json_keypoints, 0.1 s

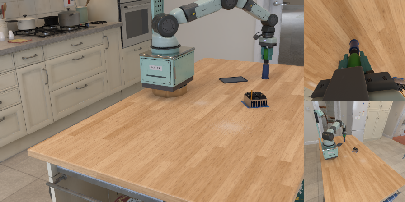R 403 476 129, 0 0 -100, 90 -43 0, 35. Camera 955 -1665 642, -51 79 -34, 85 53 -4
{"arm": {"points": [403.5, 476.9, 249.5, 378.7, 488.1, 129.5, 428.2, 464.8, 129.5]}}

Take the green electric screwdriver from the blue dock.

{"arm": {"points": [403.6, 477.0, 251.1, 383.2, 486.0, 131.1, 423.6, 467.0, 131.1]}}
